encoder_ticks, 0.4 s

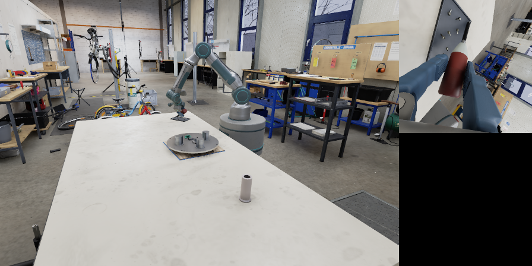R joints 24 37 114 -56 64 -119, 354 -342 86, -51 -59 -62, -42 -46 78, 37. Torso joints 87. Base. Camera 941 1380 530, -37 -87 -33, -92 39 1
2316,2470,3350,1414,2781,691,37,87,0,0,2048

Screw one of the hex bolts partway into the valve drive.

2338,2437,3369,1441,2724,722,27,87,0,0,2048
